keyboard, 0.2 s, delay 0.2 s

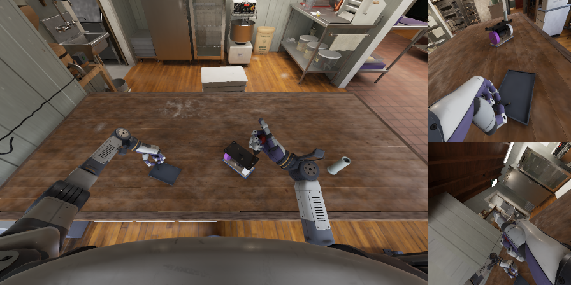R 110 380 306, -98 -18 -10, -7 -15 99, 0, tips 67 95 80, 22 39 73, 5 32 59, -11 30 56, -28 39 69. L -307 680 378, 13 93 -35, -94 -1 -35, 3, tips 18 -34 107, 18 -60 108, 6 -44 74, -10 -40 66, -21 -39 59. Base. Head 0 52. Camera 698, 0 79 61, 100 0 0

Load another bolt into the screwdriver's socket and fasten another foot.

L> d1 f3 s4 e1
